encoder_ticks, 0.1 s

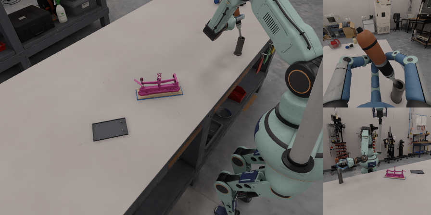R joints 26 48 96 -107 71 -80, 433 -487 210, -4 -100 -9, -81 8 -58, 19, tips 0 -15 141, 23 15 144, -11 0 138. Torso joints 253. Base. Camera -14 779 836, 42 -55 -73, -80 -60 -1
2345,2589,3137,829,2858,1132,19,0,-15,141,23,15,144,-11,0,138,253,0,0,2048

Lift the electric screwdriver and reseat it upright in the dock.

2344,2589,3133,831,2857,1123,4,0,-10,138,-10,-7,117,7,13,134,253,0,0,2048
